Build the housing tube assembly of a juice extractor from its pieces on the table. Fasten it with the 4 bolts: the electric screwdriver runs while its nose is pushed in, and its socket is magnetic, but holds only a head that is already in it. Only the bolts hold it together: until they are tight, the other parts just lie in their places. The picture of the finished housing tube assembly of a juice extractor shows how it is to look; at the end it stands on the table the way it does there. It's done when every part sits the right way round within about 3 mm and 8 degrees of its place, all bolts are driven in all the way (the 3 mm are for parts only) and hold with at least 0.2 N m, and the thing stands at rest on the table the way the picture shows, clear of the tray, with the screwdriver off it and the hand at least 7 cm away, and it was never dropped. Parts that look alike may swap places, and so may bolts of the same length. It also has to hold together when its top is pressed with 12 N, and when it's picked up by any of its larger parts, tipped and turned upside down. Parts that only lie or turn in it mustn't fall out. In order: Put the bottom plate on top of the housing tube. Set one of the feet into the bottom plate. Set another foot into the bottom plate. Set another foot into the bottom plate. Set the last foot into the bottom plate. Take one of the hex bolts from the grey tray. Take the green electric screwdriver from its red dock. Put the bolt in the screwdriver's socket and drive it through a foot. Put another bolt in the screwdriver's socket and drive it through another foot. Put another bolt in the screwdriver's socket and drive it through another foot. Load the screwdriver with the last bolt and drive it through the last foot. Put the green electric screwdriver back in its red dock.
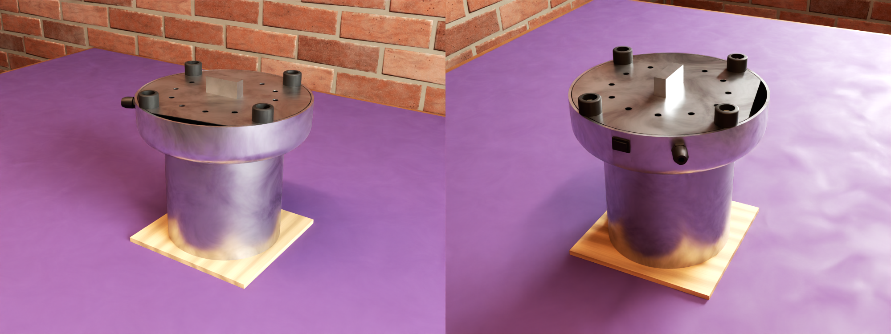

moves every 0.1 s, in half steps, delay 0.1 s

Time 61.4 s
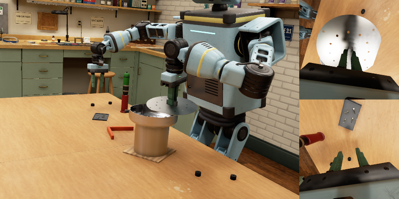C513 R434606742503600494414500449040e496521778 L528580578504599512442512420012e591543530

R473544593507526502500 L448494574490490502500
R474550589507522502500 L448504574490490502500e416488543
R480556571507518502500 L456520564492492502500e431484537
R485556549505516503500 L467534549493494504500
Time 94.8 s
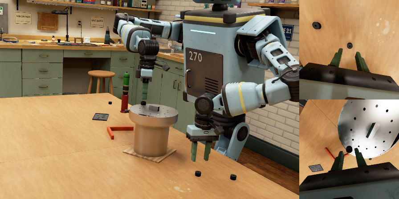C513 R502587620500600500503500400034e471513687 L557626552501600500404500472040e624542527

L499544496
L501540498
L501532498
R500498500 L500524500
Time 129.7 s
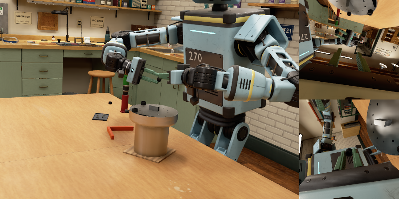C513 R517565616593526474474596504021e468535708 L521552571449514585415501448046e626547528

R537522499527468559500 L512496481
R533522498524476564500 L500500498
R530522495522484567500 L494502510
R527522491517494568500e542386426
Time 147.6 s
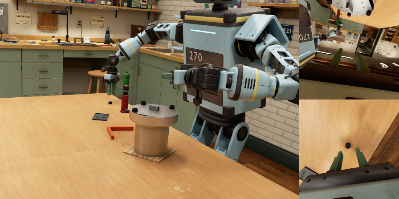C513 R451626786501600500547500588040e512523788 L523551569449514585414500449040e628545528

R497532497
R497544497
R497544497
R500538498
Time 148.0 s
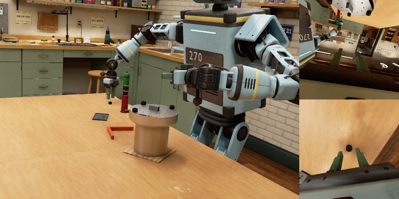C513 R451633785501600500547500588040e506523785 L523551569449514585414500449040e628545528

R500528500
R500520502e490510492
R500512500
hold
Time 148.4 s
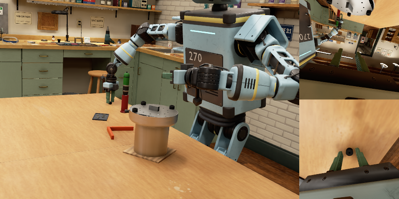C513 R451639785501600500547500588040e501525781 L523552569449514585414501449040e628545528

R498496499
hold
R502502500500500500460
R500500500
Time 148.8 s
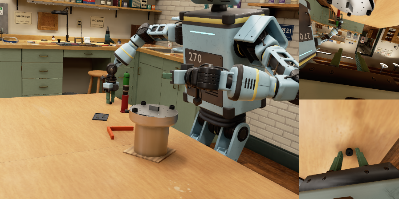C513 R451639785501600499547500588040e501525782 L523551569449514585414500449040e628545528

hold
hold
hold
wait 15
R500494500 L497500505
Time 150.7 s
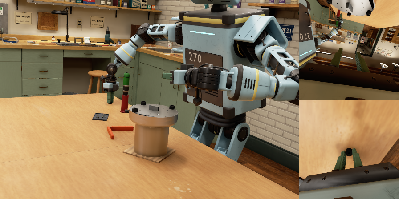C513 R451639785501600499547500588021e501525782 L523551569449514585414500449040e628545528

R500484500 L493502514
R496474491498498500500 L482506529500502498500
R488466478494496499500 L472508546497504497500
R485460456489494498500 L462510563497504497500
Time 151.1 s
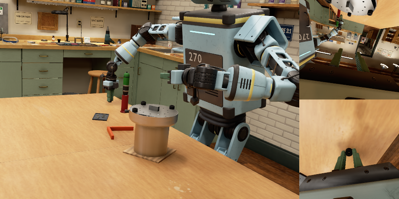C513 R450635784500600498546501589021e504525783 L520552573450515585414501450040e626547528

R488454435485490499500 L455514577
R496452417480486501500e517488512 L450514582
R504450406477486499500 L450512582500498502500
R507452402475484498500 L454508573501496504500e447522509
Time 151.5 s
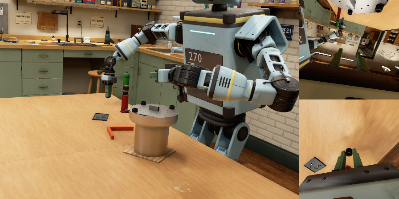C513 R448624769501599486539512591021e508523786 L510554590452516586413501451040e614552529

R511460403473482498500e509498504 L462516563502496501500
R511456401469482499500 L474506545502496501500e468516506
R512450398469482501500 L484494527
R523464400470480497500 L493516514
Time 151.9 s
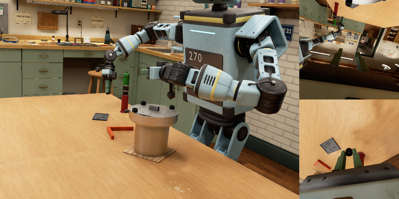C513 R451615748505594467527530591021e511522788 L503556602449514585414500449040e604555532

R514452396467480500500 L497494503
R518458397467480500500
R520458398465480500500
R520458398465480498500
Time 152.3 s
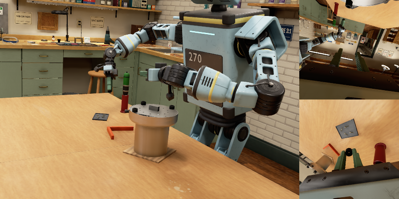C513 R455605725512584447514551585021e509522787 L502557603449514585414501449040e603557532

R520456398465480498500
R522458398465482500500
R525458399465482498500
R525458399465482498500 L500500500
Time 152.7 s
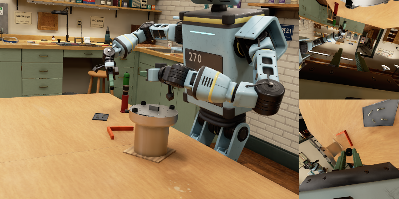C513 R459597706520570431504569572021e504522784 L502557603449514585414501449040e603557532

R523456402467484498500
R525456401467484498500
R525456401467486498500
R528458403466486496500
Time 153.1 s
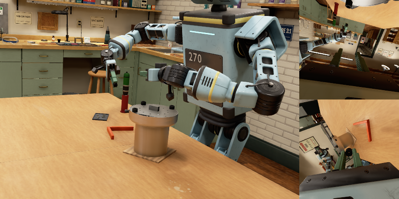C513 R466587682532548418497587549021e496523777 L502557603449514585414501448040e603557532

R528458405468488495500e454506454
R528460405470490495500
R528462405470490497500
R531466406472490495500
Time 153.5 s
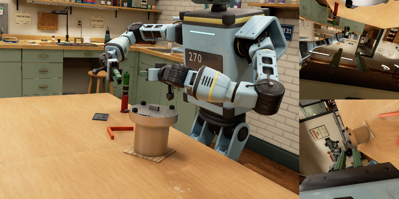C513 R472578661542526413496596527021e486525768 L502557603449514585414501448040e603556532

R531464408474492494500
R533462409476494494500
R537460409476494494500e469524440
R539462408478494495500
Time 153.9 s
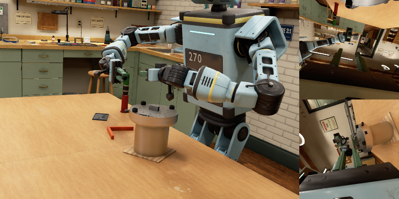C513 R479570641548507412500600508021e478530756 L502557603449514585414501448040e603557532

R539464408480494495500
R543466413484496494500
R546468417484498494500
R546474429486498495500
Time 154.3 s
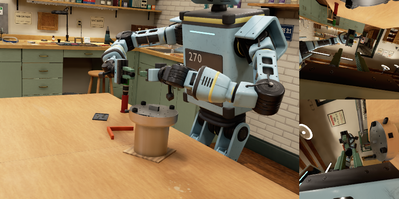C513 R489562621551493415504600494021e472537741 L502557603449514585414501448040e603556532

R546482444491498496500e493522452
R536488460495500497500
R521496476
R509500487
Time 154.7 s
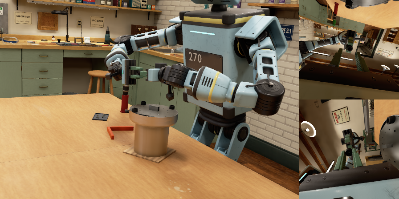C513 R497558610552486416507599488021e471542730 L502557603449514585414501448040e603556532

hold
hold
hold
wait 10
L497502505
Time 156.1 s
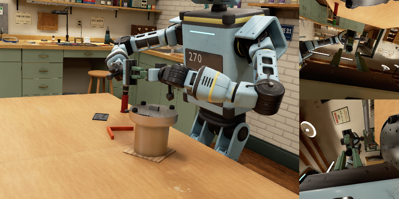C513 R498558609552486416507599488021e471543729 L502557603449514585414501448040e603556532

L492504510500500502500
L488504517502500501500
L485504522502500501500
L487504522
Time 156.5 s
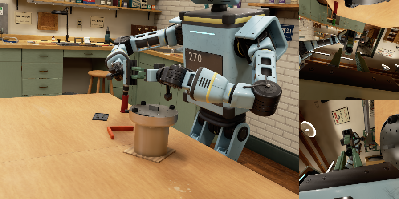C513 R498558609552486416507599488021e471543729 L500557605449513585414501449040e601558533

L488502519
L493502512
hold
hold
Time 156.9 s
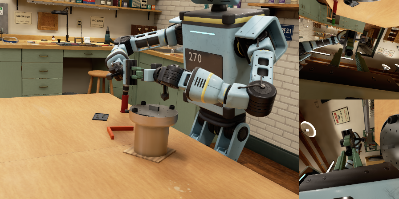C513 R498558609552486416507599488021e471543729 L498558609449512585414500448040e598559534

L500500500500500500460
hold
hold
hold
